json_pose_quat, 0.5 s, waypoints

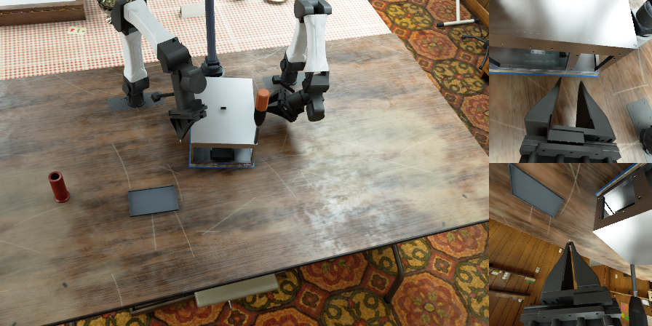R 405 -207 930, 54 6 -84, -58 75 -32, 5. L 241 128 833, -28 -68 -68, -92 38 0, 32. Camera 1401 -410 2071, -58 25 -78, 29 95 9
{"right": {"position": [0.405, -0.207, 0.930], "rotation": [0.271, -0.346, 0.895, -0.074], "gripper": 0.005}, "left": {"position": [0.241, 0.128, 0.833], "rotation": [0.333, 0.509, -0.761, 0.224], "gripper": 0.032}}

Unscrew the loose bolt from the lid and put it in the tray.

{"right": {"position": [0.465, -0.296, 0.855], "rotation": [0.299, -0.080, 0.950, -0.044], "gripper": 0.003}, "left": {"rotation": [0.334, 0.509, -0.761, 0.224]}}
